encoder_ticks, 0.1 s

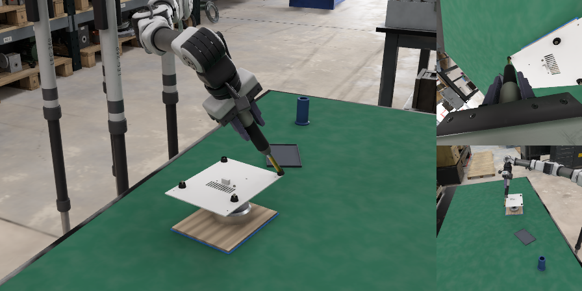R joints 71 88 -78 36 -67 102 -1, 710 -451 236, 22 51 -83, -42 -72 -55, 34. Torso joints 677. Base. Camera 1157 -1436 670, -43 81 -40, 88 47 -1
2855,3051,1161,2457,1283,3206,2032,34,677,0,0,2048

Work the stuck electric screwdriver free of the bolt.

2861,3056,1151,2475,1266,3193,2042,0,677,0,0,2048
